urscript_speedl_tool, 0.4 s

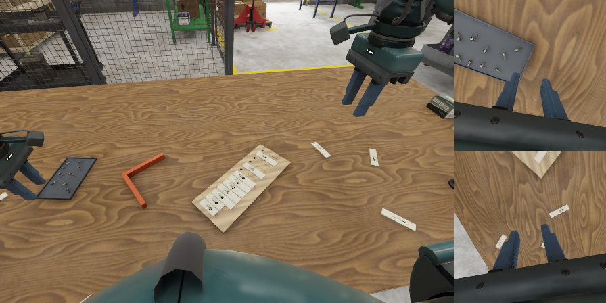R 268 234 362, 0 100 0, -14 0 99, 34. L -467 407 271, 1 100 0, 15 0 -99, 34. Base. Camera 478, 0 72 69, 100 0 0

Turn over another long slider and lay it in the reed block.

speedl(in_tool([0.000, 0.000, 0.000, 0.00, 0.00, 0.00]), a=5) # right
rq_move(176) # right
speedl(in_tool([-0.225, -0.033, 0.005, 0.00, 0.00, -1.20]), a=5) # left
rq_move(177) # left
set_base([0.000, 0.000, 0.000])
